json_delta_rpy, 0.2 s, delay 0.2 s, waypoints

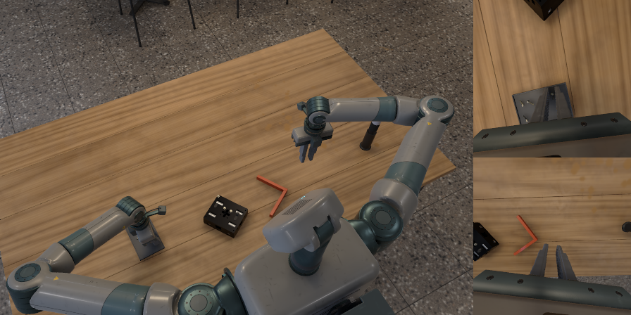R 473 -329 177, 0 0 -100, -17 -98 0, 21. L 490 268 20, 0 -15 -99, -100 3 0, 15. Base. Camera -162 278 1403, 50 -26 -83, -45 -90 1

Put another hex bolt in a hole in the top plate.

{"right": {"position": {"x": -0.3, "y": -0.4, "z": 0.2}, "rotation": {"roll": 0.2, "pitch": -0.1, "yaw": 0.4}}, "left": {"position": {"x": 0.2, "y": -0.7, "z": -3.7}}, "base": {"forward": 0.5, "left": -0.2, "turn_left": 0.0}}
